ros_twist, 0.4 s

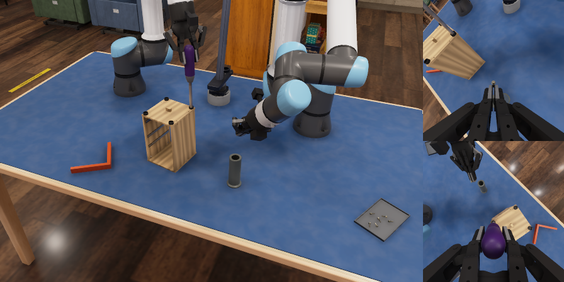R 392 47 380, 25 25 -94, 71 -71 -1, 31. L 467 250 201, -38 -55 -74, -53 79 -31, 2. Camera 1363 506 845, -75 -30 -59, -37 93 0

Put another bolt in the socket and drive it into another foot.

right_twist: {linear: {x: 0.000, y: 0.000, z: 0.000}, angular: {x: 0.00, y: 0.00, z: 0.00}}
right_gripper: {position: 0.022}
left_twist: {linear: {x: 0.016, y: -0.224, z: 0.071}, angular: {x: -0.09, y: 0.57, z: 0.23}}
left_gripper: {position: 0.001}
